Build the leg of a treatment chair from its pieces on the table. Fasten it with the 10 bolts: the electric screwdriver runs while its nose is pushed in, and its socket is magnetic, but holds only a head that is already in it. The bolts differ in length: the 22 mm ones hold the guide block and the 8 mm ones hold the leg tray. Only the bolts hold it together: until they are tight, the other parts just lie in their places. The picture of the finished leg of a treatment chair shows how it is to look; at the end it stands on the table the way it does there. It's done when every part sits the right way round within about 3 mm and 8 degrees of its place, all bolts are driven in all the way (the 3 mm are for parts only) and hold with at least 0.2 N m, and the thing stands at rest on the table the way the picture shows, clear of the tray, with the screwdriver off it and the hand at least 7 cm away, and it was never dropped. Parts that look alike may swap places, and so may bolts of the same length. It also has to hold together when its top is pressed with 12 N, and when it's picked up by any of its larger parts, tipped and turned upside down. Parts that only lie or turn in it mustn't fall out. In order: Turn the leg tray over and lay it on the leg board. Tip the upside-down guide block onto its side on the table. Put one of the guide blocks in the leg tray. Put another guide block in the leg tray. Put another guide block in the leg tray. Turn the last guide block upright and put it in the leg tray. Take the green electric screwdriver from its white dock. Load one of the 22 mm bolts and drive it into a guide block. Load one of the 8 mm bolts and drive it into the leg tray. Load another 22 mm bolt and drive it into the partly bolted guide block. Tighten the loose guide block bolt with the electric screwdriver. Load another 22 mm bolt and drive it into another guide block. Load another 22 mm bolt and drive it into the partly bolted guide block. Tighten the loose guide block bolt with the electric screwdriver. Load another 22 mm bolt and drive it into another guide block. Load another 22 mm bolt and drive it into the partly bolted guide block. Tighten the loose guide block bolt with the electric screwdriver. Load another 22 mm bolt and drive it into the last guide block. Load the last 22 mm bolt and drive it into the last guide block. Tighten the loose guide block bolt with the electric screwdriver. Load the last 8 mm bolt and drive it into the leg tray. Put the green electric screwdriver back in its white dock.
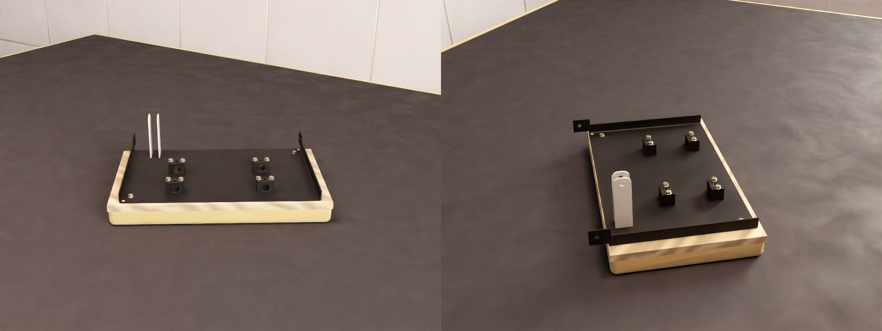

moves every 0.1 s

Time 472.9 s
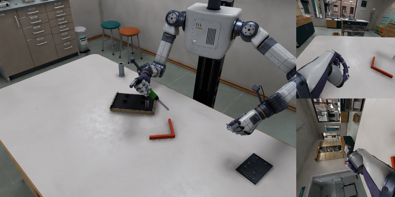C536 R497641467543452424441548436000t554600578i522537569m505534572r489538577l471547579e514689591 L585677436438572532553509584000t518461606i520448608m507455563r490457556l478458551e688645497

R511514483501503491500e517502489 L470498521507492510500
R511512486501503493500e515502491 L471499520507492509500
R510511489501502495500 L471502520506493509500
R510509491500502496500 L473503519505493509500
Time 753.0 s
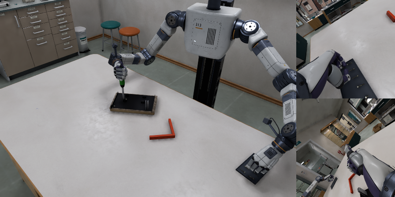C536 R473653518584498446446497416000t554600578i522534562m505531567r489534572l472543576e494682625 L610707406486597520582500557001t517465607i519442608m507457574r490460566l479461559e665647483

R500503500
R500504500
R500506500500500499500
R500506500
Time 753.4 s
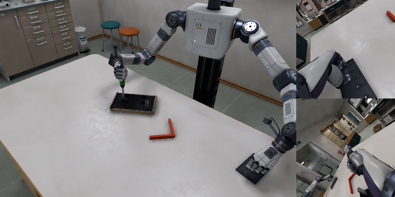C536 R473653518584497446446497416000t554600578i522534562m505531567r489534572l472543576e495682625 L610707406486597520582500557001t517465607i519442608m507457574r490460566l479461559e665647483

R500507500
R500507500
R499507499
R499507499499500498500
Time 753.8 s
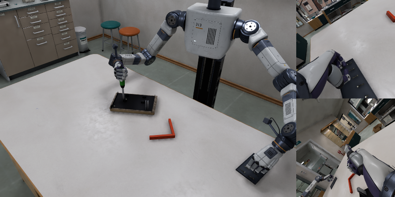C536 R473654518584498446446497416000t554600578i522534562m506531567r489534572l472543576e495683625 L611707406486597520582500557001t517465607i519442608m507457574r490460566l479461559e665647484

hold
R500506499500500498500 L499500500
hold
R500505500
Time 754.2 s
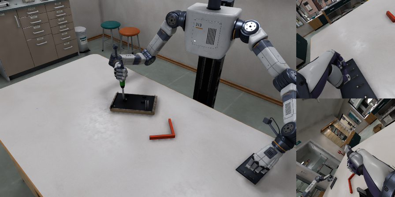C536 R473654518584498446446496416000t554600578i523534562m506531567r489534572l472543576e495683625 L610707406486597520582500557001t517465607i519442608m507457574r490460566l479461559e666647484

hold
R499505500
hold
hold
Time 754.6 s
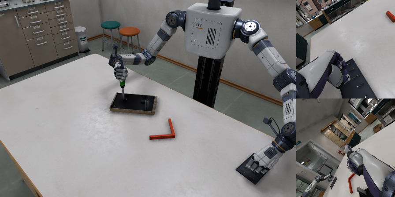C536 R473654518584498446446496416000t554600578i523534562m506531567r489534572l472543576e495683625 L610707406486597520582500557001t517465607i519442608m507457574r490460566l479461559e666647484

hold
R499505499
hold
hold
